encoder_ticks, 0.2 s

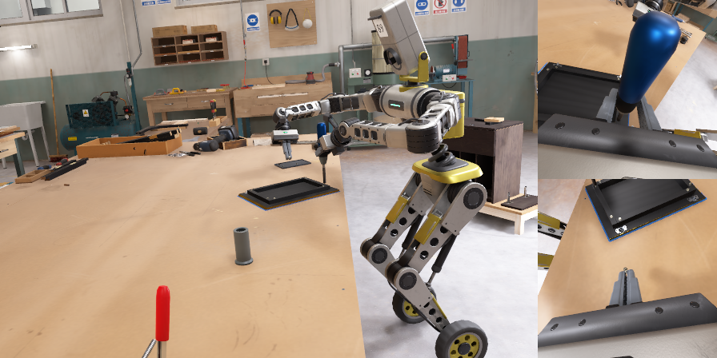R joints 70 70 -74 86 -58 76 -85, 455 -310 79, 5 64 -77, 100 3 8, 2. L joints 80 50 -86 123 -92 32 -6, 400 -7 148, 20 -83 -52, -97 -24 0, 34. Torso joints 297. Base. Camera 937 1622 521, -19 -95 -26, -97 22 -8
2846,2849,1211,3026,1389,2910,1086,2,2956,2612,1072,3445,999,2408,1977,34,297,0,0,2048

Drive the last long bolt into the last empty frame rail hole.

2832,2800,1208,3012,1490,2845,1084,4,2959,2612,1074,3446,1002,2411,1978,24,293,0,0,2048
